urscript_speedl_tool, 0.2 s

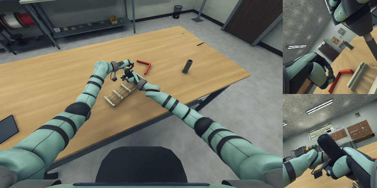R -112 426 403, -97 22 9, 1 -32 95, 0, tips 12 35 100, 17 32 101, 3 25 97. L -67 478 537, 50 78 37, -68 62 -39, 0, tips 15 -35 90, 16 -44 91, 5 -36 58. Base. Head 0 48. Camera 578, 0 83 55, 100 0 0

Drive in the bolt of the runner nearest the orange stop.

speedl(in_tool([0.020, 0.002, -0.004, 0.00, 0.00, 0.00]), a=5) # right
rq_move(255) # right
set_thumb([0.000, 0.000, 0.000]) # right
set_index([0.000, 0.000, 0.000]) # right
set_middle([0.000, 0.000, 0.000]) # right
speedl(in_tool([0.000, 0.000, 0.000, 0.00, 0.00, 0.00]), a=5) # left
rq_move(255) # left
set_thumb([0.000, 0.000, 0.000]) # left
set_index([0.000, 0.000, 0.000]) # left
set_middle([0.000, 0.000, 0.000]) # left
set_base([0.000, 0.000, 0.00])
set_head([0.00, 0.00])
